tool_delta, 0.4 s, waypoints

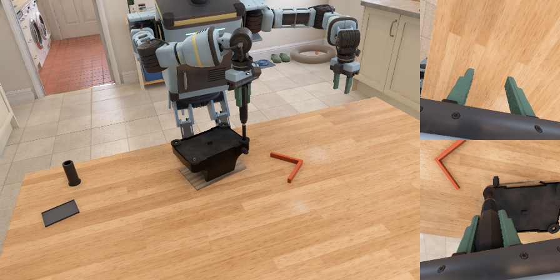R 77 500 1035, 0 100 0, -77 0 -64, 29. L 513 598 1297, 1 100 0, 46 0 -89, 51. Base. Camera 1550, -4 53 85, 100 7 0

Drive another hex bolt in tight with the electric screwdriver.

R499500505501499500471 L500500500499500500500 B500500500
